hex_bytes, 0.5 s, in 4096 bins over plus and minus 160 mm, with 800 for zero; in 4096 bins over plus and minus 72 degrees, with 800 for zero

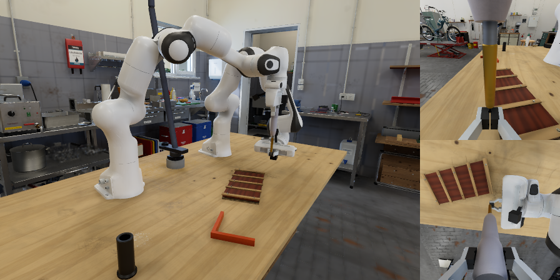R 304 135 1138, 2 100 0, 47 0 88, 34. L 309 340 1149, -44 14 -89, -89 0 45, 2. Camera 464, 1 23 97, 100 -2 0

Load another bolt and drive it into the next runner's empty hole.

80480980A7EC807303B188077FF7FE800800800FFF
